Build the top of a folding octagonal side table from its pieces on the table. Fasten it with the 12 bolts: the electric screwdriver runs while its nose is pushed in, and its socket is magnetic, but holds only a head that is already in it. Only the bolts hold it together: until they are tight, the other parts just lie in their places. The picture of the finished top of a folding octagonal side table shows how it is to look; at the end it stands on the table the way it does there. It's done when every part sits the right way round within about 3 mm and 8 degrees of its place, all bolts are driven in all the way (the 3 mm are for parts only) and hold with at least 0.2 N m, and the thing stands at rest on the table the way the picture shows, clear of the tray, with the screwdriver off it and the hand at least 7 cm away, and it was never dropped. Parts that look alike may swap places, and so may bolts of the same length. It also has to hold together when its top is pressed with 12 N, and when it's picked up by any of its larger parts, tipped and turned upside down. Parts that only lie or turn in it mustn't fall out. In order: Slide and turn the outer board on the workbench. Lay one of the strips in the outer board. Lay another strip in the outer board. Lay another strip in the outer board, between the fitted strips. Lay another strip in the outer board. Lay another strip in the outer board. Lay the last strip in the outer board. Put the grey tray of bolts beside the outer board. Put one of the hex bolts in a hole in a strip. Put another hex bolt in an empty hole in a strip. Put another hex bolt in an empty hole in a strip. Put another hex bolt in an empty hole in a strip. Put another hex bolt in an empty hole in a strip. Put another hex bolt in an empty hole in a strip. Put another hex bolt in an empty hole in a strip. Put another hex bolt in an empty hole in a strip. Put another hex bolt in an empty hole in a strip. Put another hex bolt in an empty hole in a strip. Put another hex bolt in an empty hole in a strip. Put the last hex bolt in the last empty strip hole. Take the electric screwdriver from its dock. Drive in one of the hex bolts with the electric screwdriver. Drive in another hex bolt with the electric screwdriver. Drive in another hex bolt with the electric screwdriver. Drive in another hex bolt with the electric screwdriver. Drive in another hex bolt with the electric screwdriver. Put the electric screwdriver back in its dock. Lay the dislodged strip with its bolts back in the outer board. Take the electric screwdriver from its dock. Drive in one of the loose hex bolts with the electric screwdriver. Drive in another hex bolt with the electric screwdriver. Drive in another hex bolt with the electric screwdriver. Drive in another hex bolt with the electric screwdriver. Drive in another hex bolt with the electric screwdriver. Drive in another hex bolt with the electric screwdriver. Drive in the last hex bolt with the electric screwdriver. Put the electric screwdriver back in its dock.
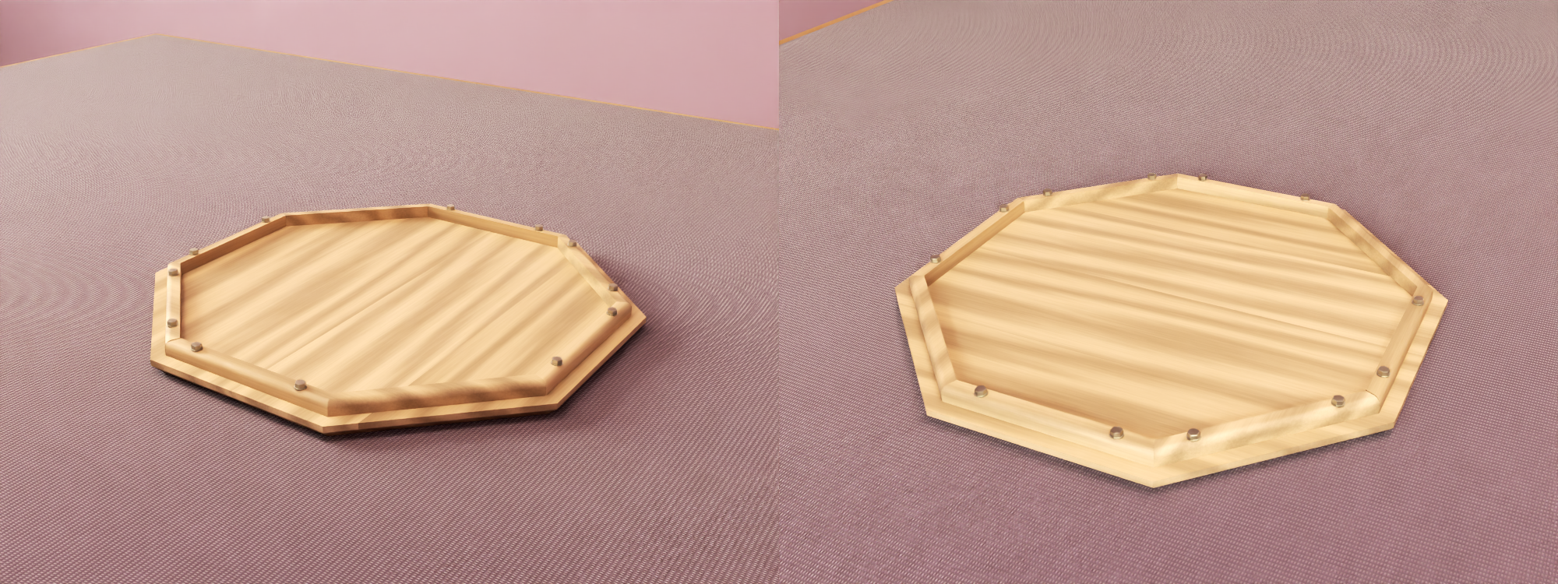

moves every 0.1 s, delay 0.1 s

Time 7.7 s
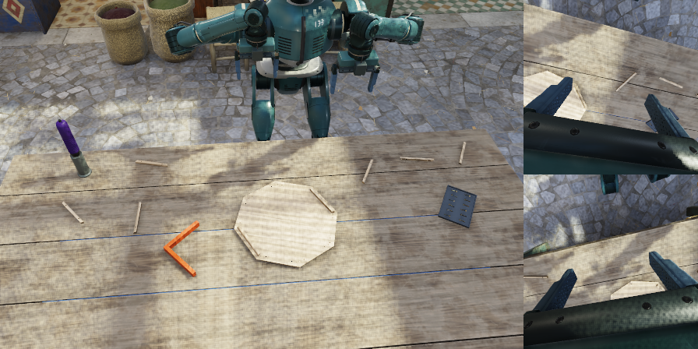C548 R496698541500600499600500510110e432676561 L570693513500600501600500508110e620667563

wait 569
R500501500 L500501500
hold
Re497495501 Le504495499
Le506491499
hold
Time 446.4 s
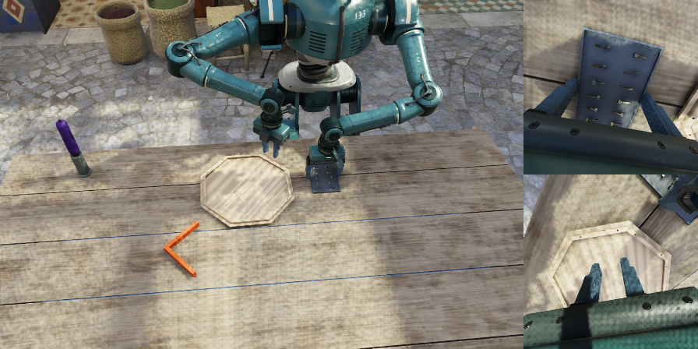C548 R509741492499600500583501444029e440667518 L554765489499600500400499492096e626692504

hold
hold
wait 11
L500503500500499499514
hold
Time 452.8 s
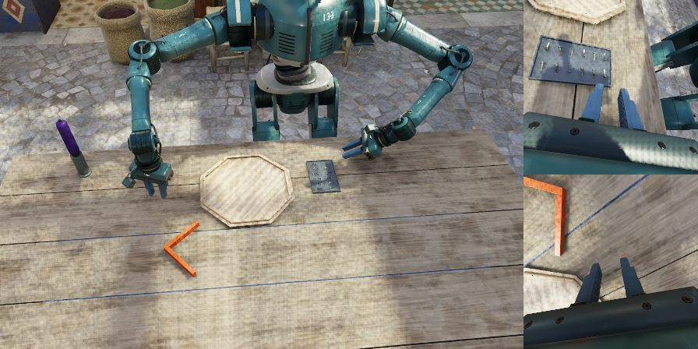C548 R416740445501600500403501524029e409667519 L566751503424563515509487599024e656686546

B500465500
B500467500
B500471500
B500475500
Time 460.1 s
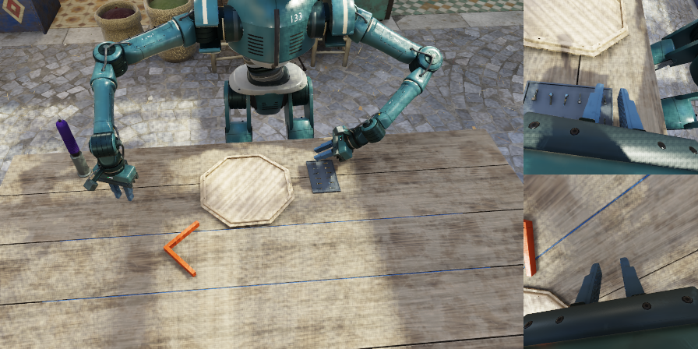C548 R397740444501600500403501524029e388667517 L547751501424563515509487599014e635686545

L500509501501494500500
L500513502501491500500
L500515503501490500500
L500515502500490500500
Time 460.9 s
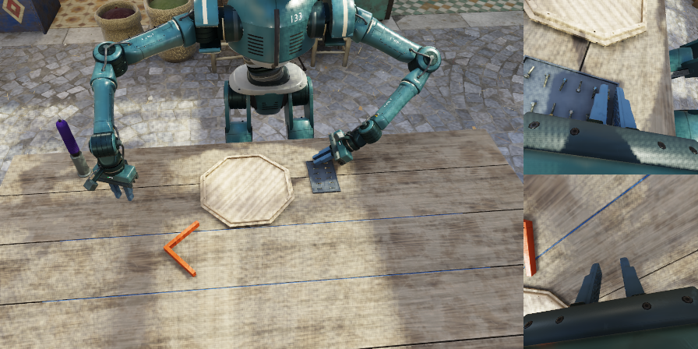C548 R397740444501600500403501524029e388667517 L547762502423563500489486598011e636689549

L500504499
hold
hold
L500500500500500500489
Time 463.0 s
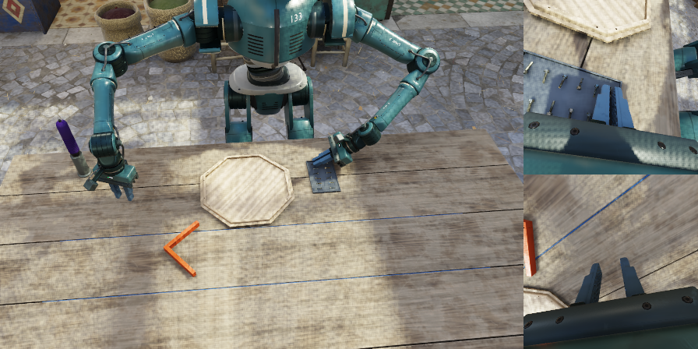C548 R397740444501600500403501524029e388667517 L547763501423563500489486598006e636689549

L499493500
L497488496498501497500
L493483490494503491500
L488484483490506484500e495486474
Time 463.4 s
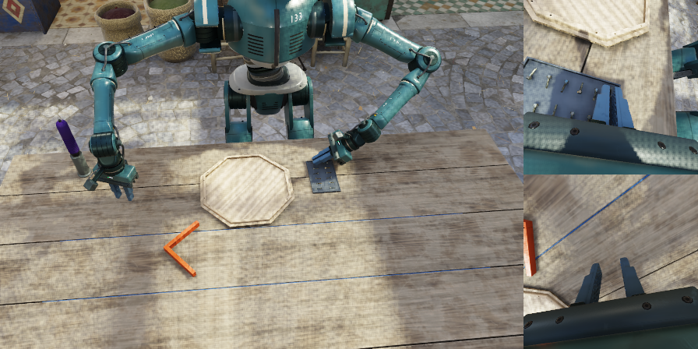C548 R397740444501600500403501524029e388667517 L546758500426567499490490599006e636687547

L483489477485509477500
L481494471482511472500
L480495467482512470500
L480495465483512469500
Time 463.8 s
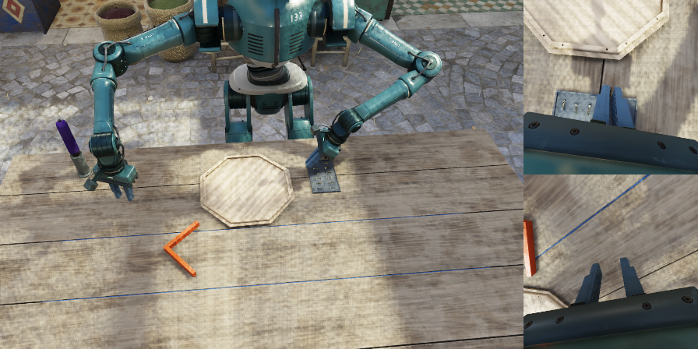C548 R397740444501600500403501524029e388666517 L538754486459591489509516598006e627684528

L480495465485513467500e447493439
L480495466487514466500
L479495466490515466500
L478495468494515466500
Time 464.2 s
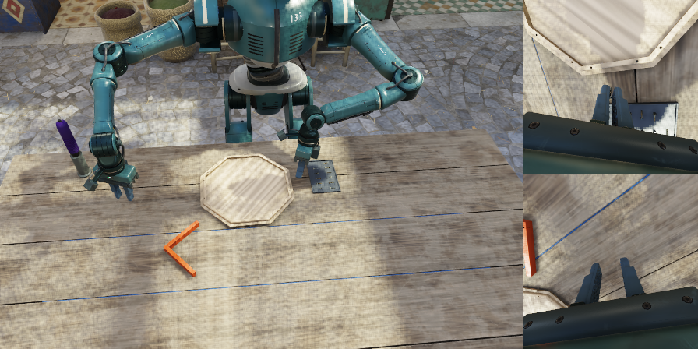C548 R397740444501600500403501524029e388667517 L530752474497597478535522591006e602680504

L478493469496515465500
L480494472498514466500
L482499477499512471500
L486506484499509479500
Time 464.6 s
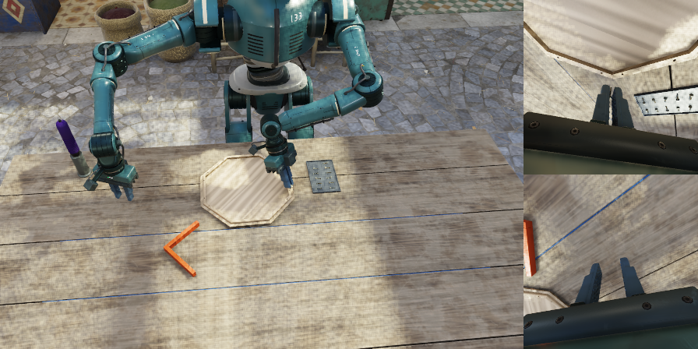C548 R397740444501600500403501524029e388667517 L522750462537588471558502581006e570676494

L493513492499505490500
L499515498
L501512501
L500507501
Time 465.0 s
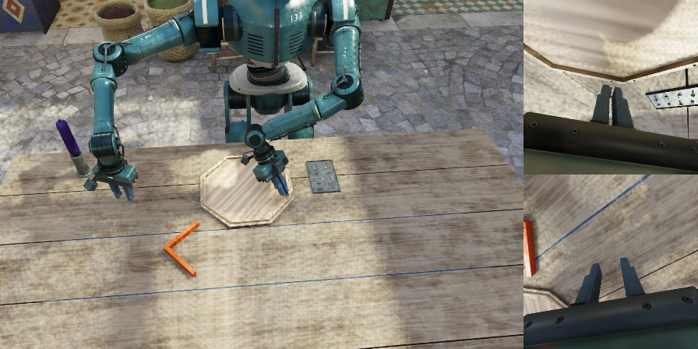C548 R397740444501600500403501524029e388667517 L520754460543584469562497578006e563679494

hold
hold
L500500500
hold
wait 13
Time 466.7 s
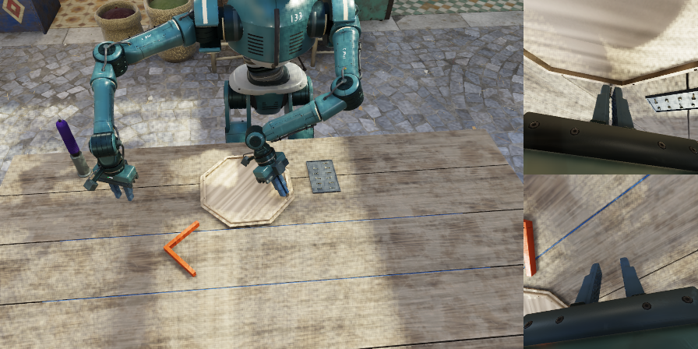C548 R397740444501600500403501524029e388667517 L520755460543585469562497578006e563679495

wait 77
L501501500
L501502499499500501500
L502502499498500502500
L501502499498500502500
L501502499
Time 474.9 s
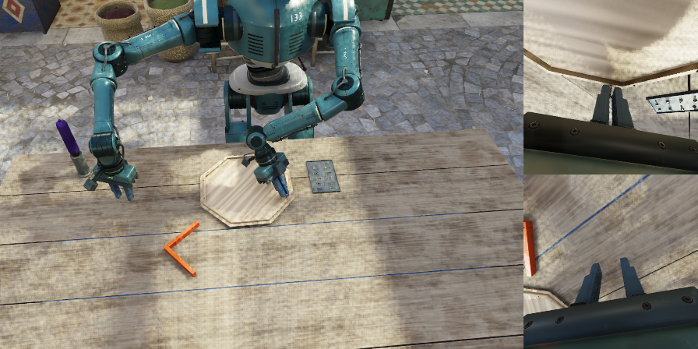C548 R397740444501600500403501524029e388667517 L521756459542585467562500579006e564679495

L500502499
hold
L500501500
L500502500
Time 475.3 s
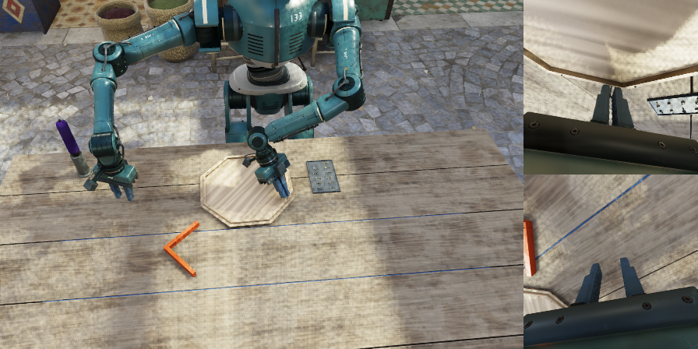C548 R397740444501600500403501524029e388667517 L521757459541585467562500579006e564679495

L501502499
hold
L501500501
L500500501
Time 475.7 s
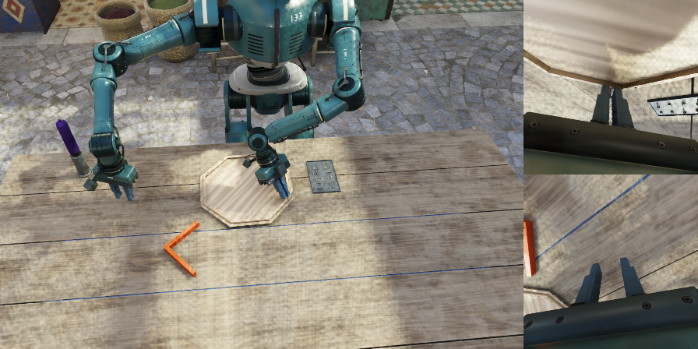C548 R397740444501600500403501524029e388667517 L521757459541585467562500579006e565680495

L499500500
hold
L499500499
L500500499
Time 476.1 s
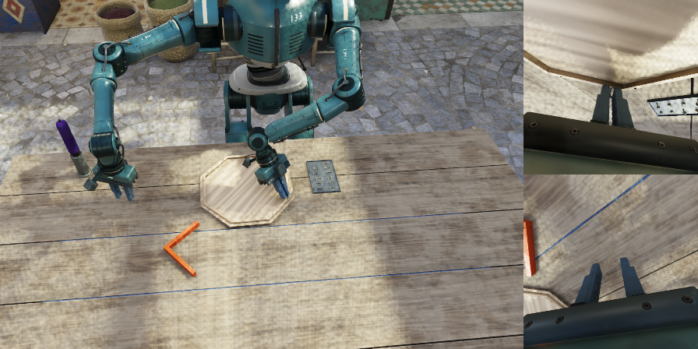C548 R397740444501600500403501524029e388667517 L521757459541585467562500579006e564680495

L501500500
hold
hold
L500501501
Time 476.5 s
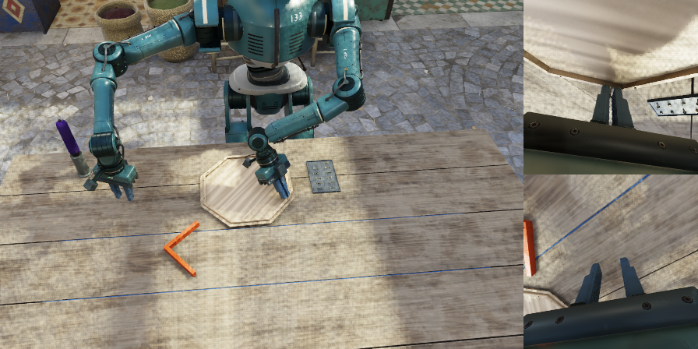C548 R397740444501600500403501524029e388667517 L521757459541585467562501579006e565680495

hold
L499502501
L500502500
L500502500
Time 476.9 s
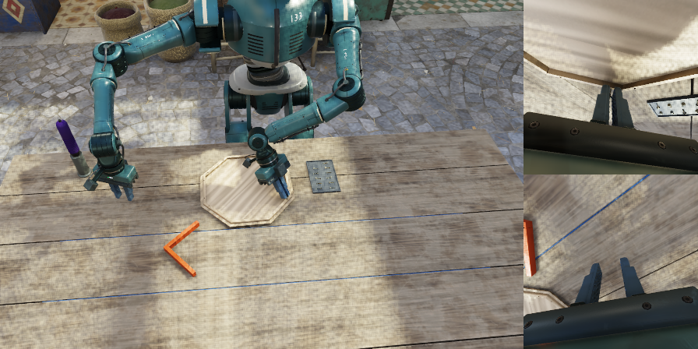C548 R397740444501600500403501524029e388667517 L521758459541585467562500579006e564680495

L500502500
L500502500
L500502500
hold
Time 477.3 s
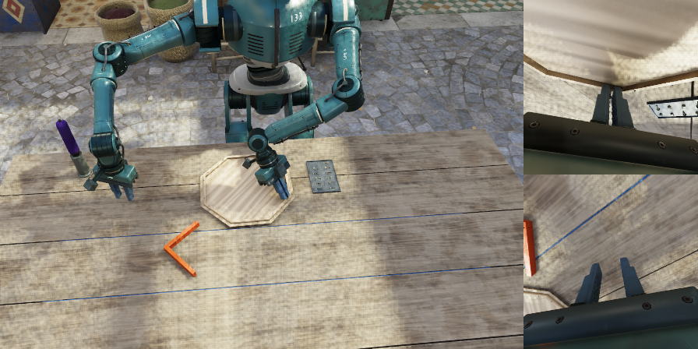C548 R397740444501600500403501524029e388667517 L521759459541585467562500579006e564681495

hold
hold
hold
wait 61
L500500499500500500515
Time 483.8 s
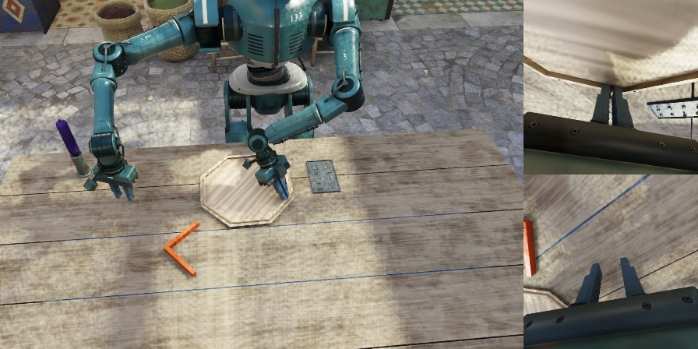C548 R397740444501600500403501524029e388667517 L521759459541585467562500579006e564681495

L500500499500500500507
hold
L499496501
L499491502
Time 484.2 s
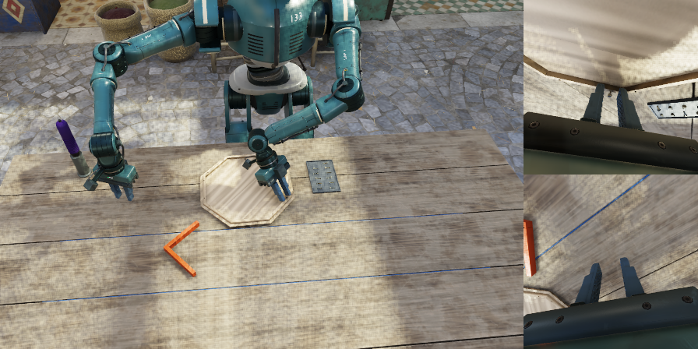C548 R397740444501600500403501524029e388667517 L521758459541585467562500579018e564680495

L502485505499498505500
L506481509499496511500
L513485515500493521500
L518492520500490529511
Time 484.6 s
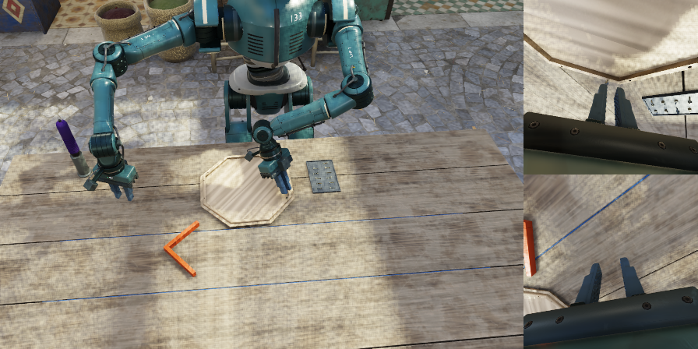C548 R397741444501600500403501524029e388667517 L524751464525592468554514583013e576676495

L522498523502488534500
L521500523504487535500
L521500523506486535500
L521500524508487535500
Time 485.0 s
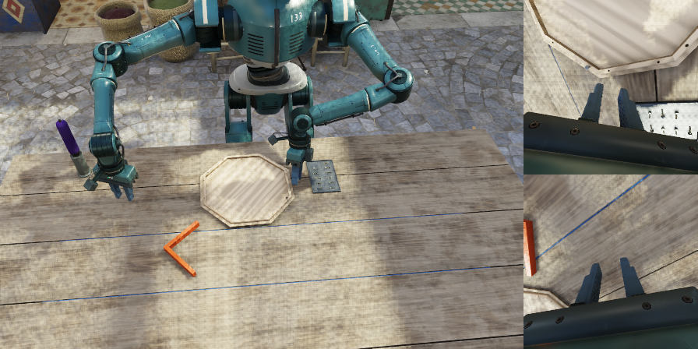C548 R397740444501600500403501524029e388667517 L532751472488596473530529591024e608680507

L523499524510488534500
L524498524513488533500
L524497523515489532500
L522496522516490531500e531501552
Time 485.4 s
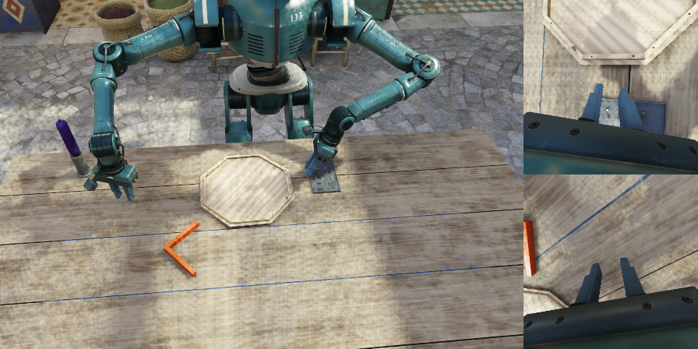C548 R397740444501600500403501524029e388667517 L543751484443581485498517599024e630681531

L520500519515492527500
L517506516513494523500
L510511510508496515500
L504514505
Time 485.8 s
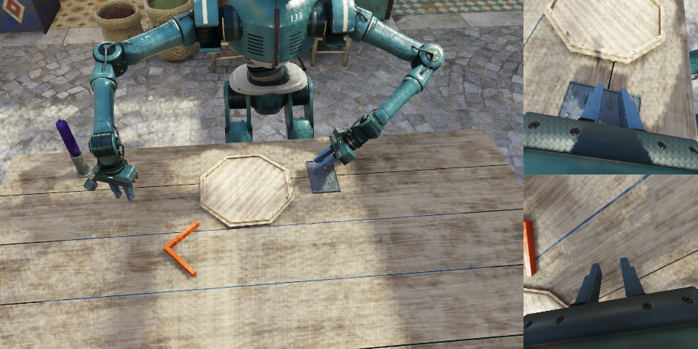C548 R397740444501600500403501524029e388667517 L548753489424565490487500599024e636684545

L499513502
L499509501
L500504500500500500500
L500501500
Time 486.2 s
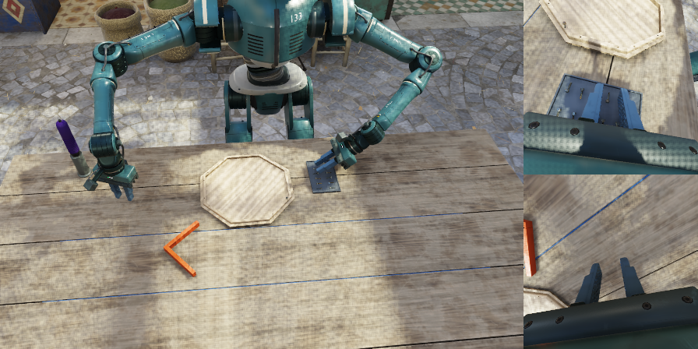C548 R397740444501600500403501524029e388667517 L548757490424564490487500599024e636686545

hold
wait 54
L500503500500501500487
L500508500
L500511500500502500500
